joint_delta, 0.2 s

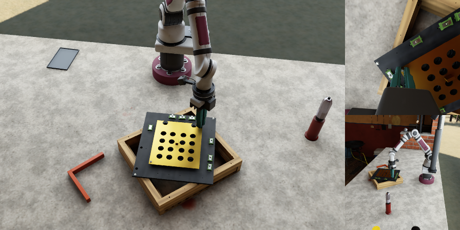R joints -23 32 108 -12 47 -45, 356 153 92, -1 1 -100, 82 -57 -2, 6. Camera 1135 169 966, -67 -10 -73, -15 99 0

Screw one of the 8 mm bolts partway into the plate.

R500499505504488778501
